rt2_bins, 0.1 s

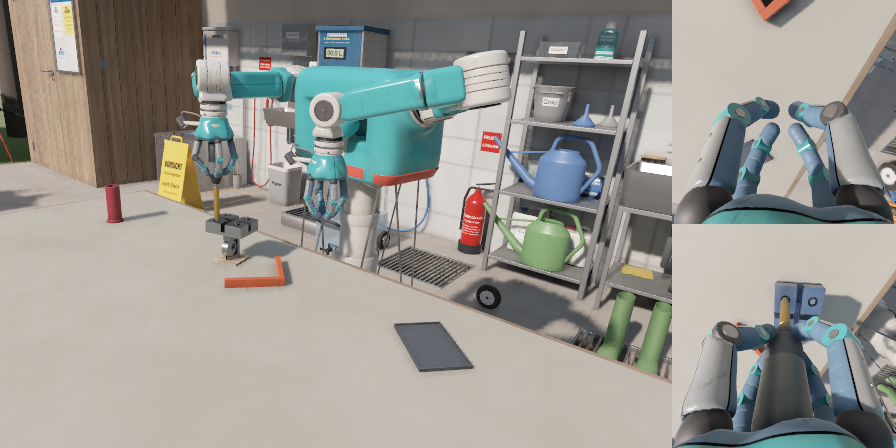R 498 -3 226, -1 0 -100, -96 28 1, 24, tips 0 -18 122, 19 0 122, 0 19 122, -18 0 123. L 391 269 179, 0 0 -100, -34 -94 0, 16, tips 0 15 123, 15 0 123, 0 -15 123, -15 0 123. Base. Camera 1041 986 470, -66 -69 -31, -73 68 6

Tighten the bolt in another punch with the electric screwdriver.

0 128 128 127 128 128 128 236 128 128 128 128 128 128 128 128 128 128 128 128 128 128 128 128 128 128 222 128 128 128 128 128 128 128 128 128 128 128 128 128 128 128
